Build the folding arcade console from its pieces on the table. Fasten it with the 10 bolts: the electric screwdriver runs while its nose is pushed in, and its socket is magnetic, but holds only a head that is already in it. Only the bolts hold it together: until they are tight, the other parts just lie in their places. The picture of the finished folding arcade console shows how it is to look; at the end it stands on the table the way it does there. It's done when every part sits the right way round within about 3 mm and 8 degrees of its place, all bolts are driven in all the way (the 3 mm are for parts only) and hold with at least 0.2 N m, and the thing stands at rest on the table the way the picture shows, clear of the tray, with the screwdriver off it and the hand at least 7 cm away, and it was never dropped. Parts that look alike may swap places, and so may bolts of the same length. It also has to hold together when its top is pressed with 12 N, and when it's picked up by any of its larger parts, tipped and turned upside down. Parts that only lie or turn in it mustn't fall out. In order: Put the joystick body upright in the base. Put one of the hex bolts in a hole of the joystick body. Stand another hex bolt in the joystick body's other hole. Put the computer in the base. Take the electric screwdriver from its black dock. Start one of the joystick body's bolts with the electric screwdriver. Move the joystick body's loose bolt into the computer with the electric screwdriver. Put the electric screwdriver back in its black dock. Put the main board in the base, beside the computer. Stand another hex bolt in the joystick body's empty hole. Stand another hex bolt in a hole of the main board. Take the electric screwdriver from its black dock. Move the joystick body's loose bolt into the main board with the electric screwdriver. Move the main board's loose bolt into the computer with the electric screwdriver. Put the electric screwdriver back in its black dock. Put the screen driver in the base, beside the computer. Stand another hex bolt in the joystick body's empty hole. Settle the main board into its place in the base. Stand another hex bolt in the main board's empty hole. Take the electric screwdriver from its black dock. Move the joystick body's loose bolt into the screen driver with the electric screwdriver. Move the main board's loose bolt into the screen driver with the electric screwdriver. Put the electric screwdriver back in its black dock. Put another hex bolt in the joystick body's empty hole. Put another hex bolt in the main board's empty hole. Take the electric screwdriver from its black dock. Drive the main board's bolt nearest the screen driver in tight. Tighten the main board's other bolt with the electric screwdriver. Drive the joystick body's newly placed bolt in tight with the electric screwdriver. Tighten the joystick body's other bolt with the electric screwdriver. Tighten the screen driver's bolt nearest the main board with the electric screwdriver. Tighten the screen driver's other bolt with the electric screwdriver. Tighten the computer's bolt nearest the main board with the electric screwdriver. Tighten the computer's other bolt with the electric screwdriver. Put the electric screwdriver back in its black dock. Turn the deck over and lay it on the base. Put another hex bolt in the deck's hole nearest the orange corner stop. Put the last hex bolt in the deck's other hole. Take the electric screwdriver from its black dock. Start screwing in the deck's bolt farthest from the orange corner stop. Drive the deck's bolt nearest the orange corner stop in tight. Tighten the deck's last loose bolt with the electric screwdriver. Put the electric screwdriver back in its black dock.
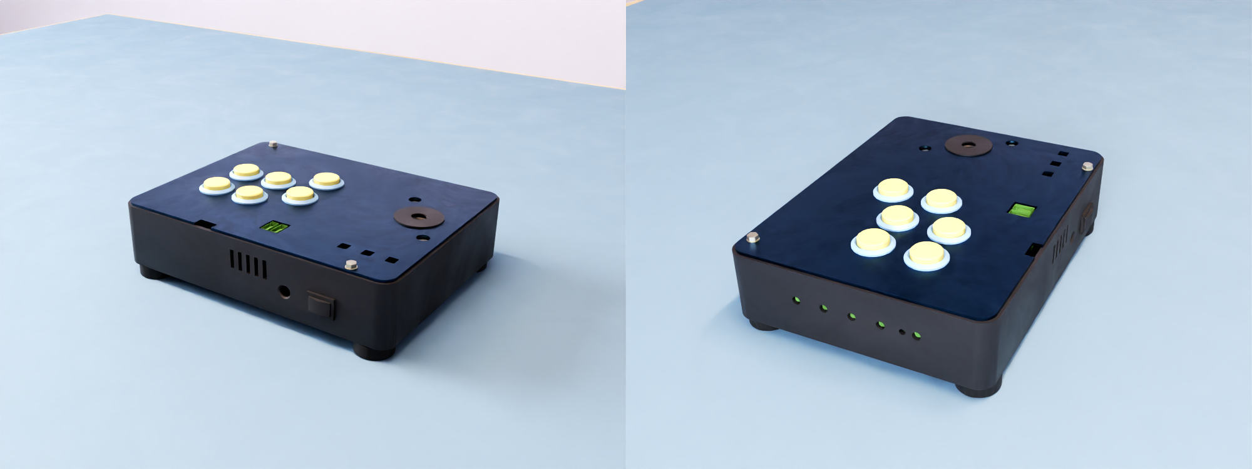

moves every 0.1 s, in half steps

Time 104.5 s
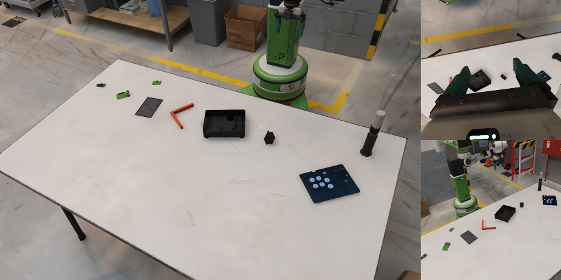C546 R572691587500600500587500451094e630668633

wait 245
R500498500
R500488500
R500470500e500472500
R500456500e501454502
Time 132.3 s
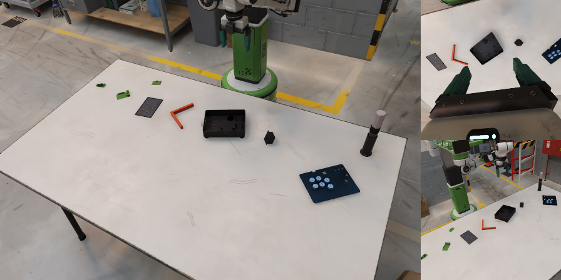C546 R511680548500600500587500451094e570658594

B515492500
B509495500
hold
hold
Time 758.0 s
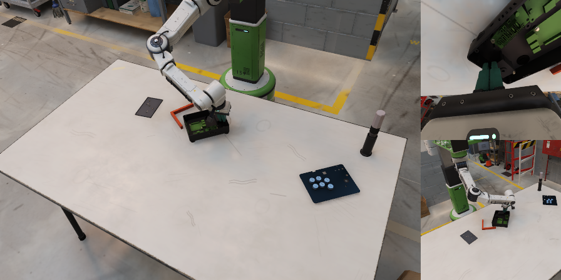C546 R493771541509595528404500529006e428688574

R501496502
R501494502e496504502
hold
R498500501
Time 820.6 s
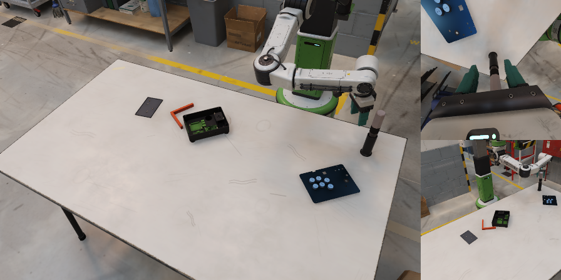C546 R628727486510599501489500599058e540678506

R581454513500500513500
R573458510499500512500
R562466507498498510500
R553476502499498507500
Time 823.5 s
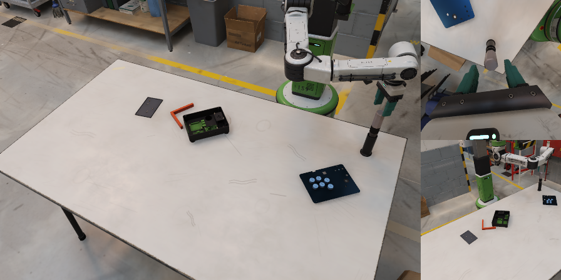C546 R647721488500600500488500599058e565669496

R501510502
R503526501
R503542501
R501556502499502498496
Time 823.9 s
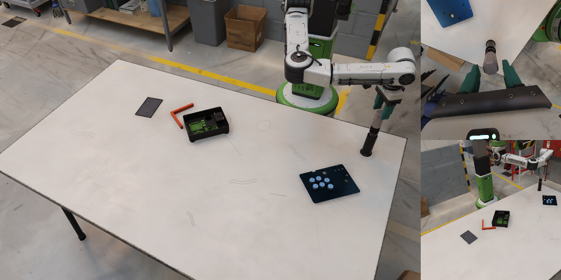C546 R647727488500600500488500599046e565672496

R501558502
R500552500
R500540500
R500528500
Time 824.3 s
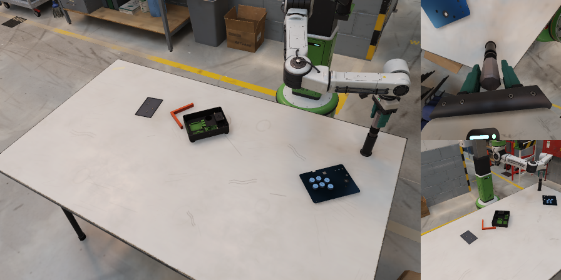C546 R647738488501600500489500599046e565678498

R501514502
R501506502
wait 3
R500498500500500500460
R500498500500500500460
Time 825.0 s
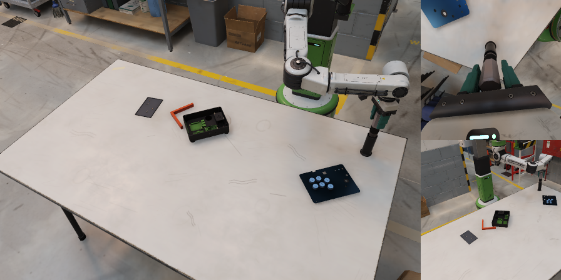C546 R647739488501600500489500599046e565679498

R500500500500500500460
hold
R501500502500500500460
R501498502500500500465
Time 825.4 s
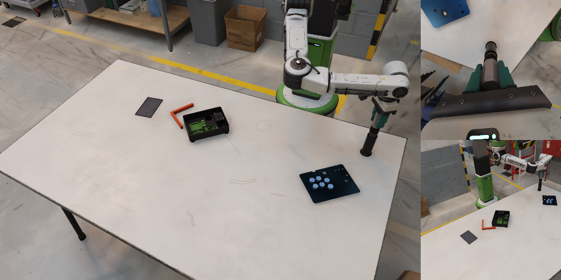C546 R647739488501600500489501599033e565679498

hold
hold
hold
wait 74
R499486503
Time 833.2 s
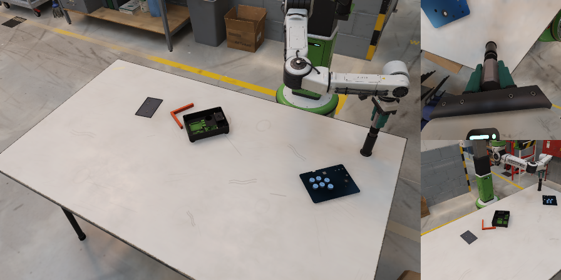C546 R647739488501600499489501599033e565679498

R499470503
R500442500
R501422497
R500410500e503460492
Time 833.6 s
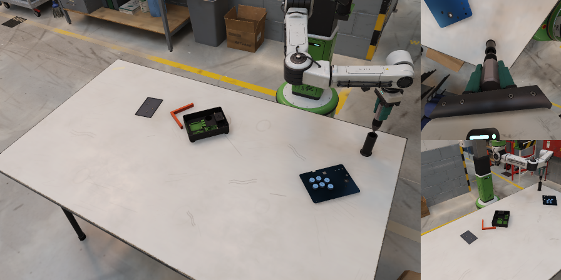C546 R647726488501600500489500599033e565673497

R501410502
R501410502
R498410501500498500500
R482422500500488500500e485442501
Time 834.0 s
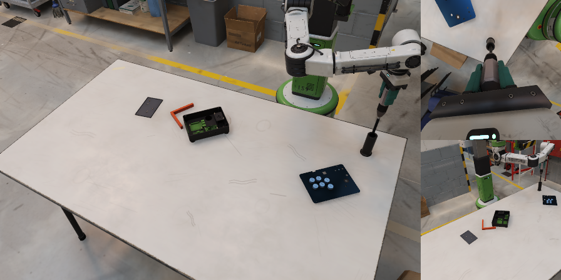C546 R647708488501600500487500599033e565664496

R460438500500476500500e459440507
R433460500500460500500
R415482500500448500500
R402490498500442500500
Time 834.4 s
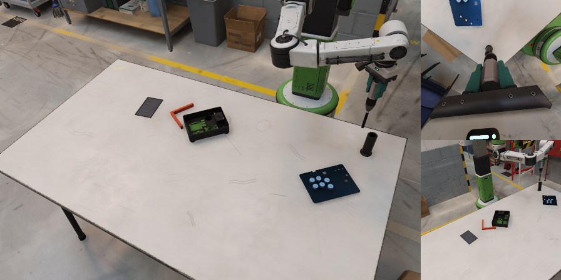C546 R631701488501600500457500590033e553656498

R395490502500438500500e401476539
R393492505500436500500
R395492510498436501500
R400496515501436502500
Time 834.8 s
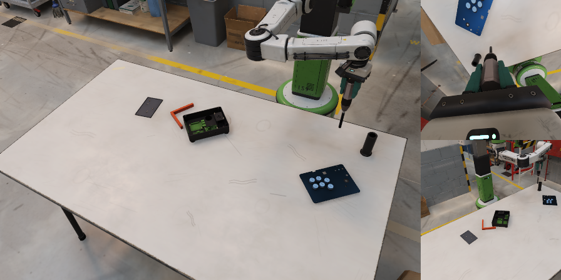C546 R609700489501600500420501561033e531653508

R402492518501436502500
R403496520500436500500e416486569
R403500525500436500500
R405506530500436500500
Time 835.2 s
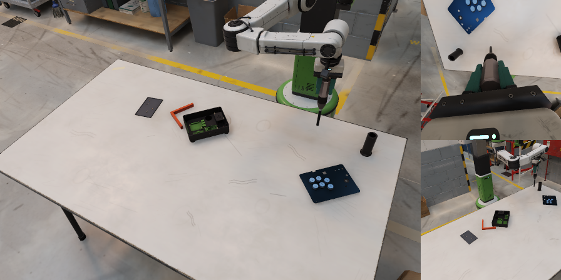C546 R588700494501600500402501517033e513651522

R406510536501436502500e430524583
R406508541498436501500
R406510545500436500500
R407512547500438500500e441492609
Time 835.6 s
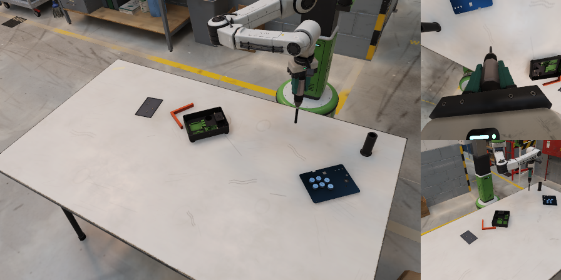C546 R568703503501600500404501471033e499656542

R409514546501436502500
R407512547501436502500e458512611
R407510547500436500500
R410510548500436500500e474526616
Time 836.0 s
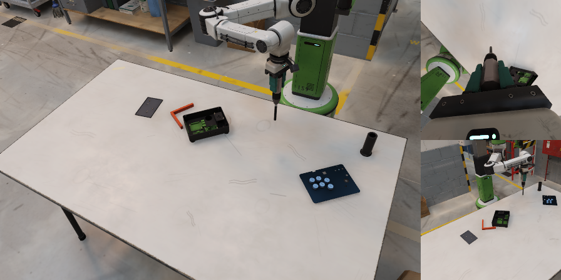C546 R548706513501600500428500430033e489658567

R413508549500436500500
R411514550500436500500
R406512550500436500500e499520613
R407514552501436502500e504496610
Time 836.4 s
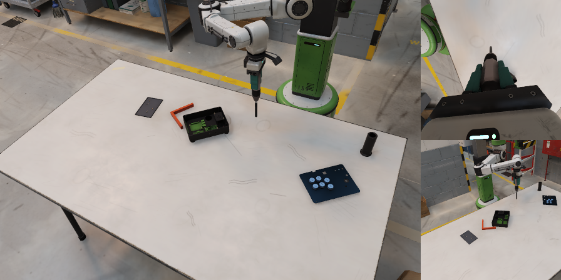C546 R528710524501600500468500405033e487662592

R411514550501436502500e510480603
R411514550500436500500
R412518547500436500500
R414516546500438500500
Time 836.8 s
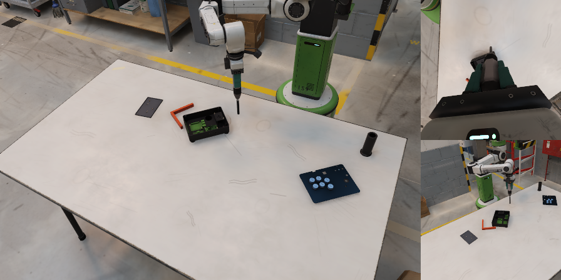C546 R509714534501600500514500401033e491662613

R418512546500440500500
R429508541501450502500
R445506533501460502500
R463508521500472500500
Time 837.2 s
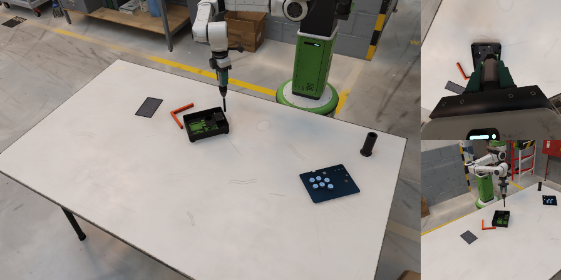C546 R495716542501600500546500411033e494662624

R479512511500484500500
R490508503
R496502502500498500500
hold
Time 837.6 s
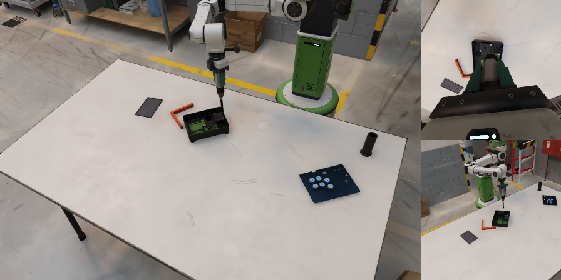C546 R493718543501600500551500414033e495663625

hold
hold
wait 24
R500496500500508500500
R500498500500518500500
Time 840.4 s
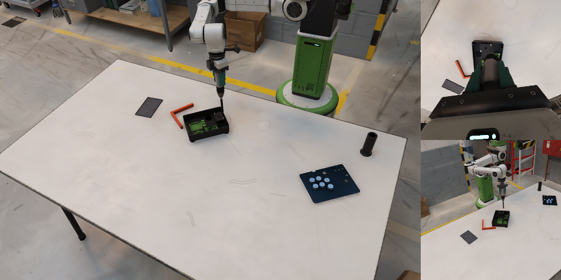C546 R493718543501600500547500412033e495663625

R501500502500526500500
R503500501500528500500
R503500501500534500500
R500500500500538500500
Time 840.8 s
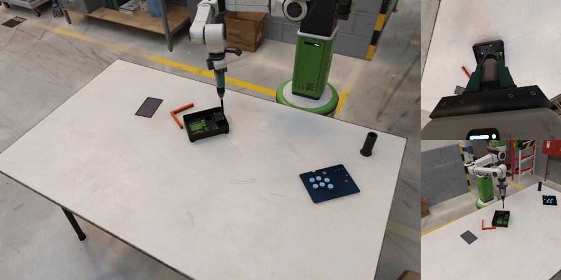C546 R493719543501600500525500403033e495664625

R500500500500540500500e500510500
R500500500500540500500
R502502499500540500500
R500500500500540500500
